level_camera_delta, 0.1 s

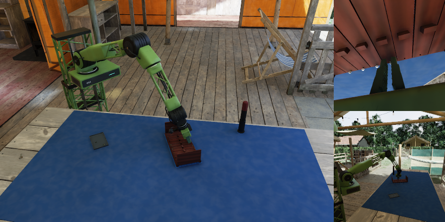R 110 1079 1248, 31 95 7, -22 0 97, 11. Base. Camera 1097, -2 56 83, 100 3 0

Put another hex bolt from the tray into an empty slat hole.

R487483501498499506500 B500500500
